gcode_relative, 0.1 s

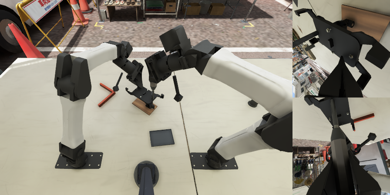R 332 -30 243, 53 55 -65, -72 70 1, 30. L 402 30 116, -13 -73 -67, 63 46 -63, 0. Camera -85 0 639, 62 0 -78, 0 -100 0

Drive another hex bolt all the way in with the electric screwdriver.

T1 G91 G1 X-0.2 Y0.2 Z0.4 A0.0 B0.0 C0.0 S20.1
